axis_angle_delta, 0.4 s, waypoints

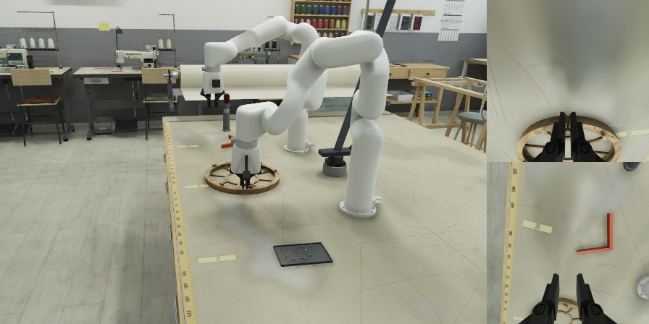R 469 -431 231, 0 0 -100, -97 -25 0, 24. L 444 209 86, -2 -18 -98, 98 -19 1, 6. Camera 728 1462 645, -20 -91 -35, -98 21 2

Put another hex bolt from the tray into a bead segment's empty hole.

right position: 0.1 -0.1 -0.1; rotation: -0.80 0.58 -0.15 0.1
left position: 0.0 -4.9 -1.8; rotation: -0.69 0.15 -0.71 14.5; gripper: 0.0
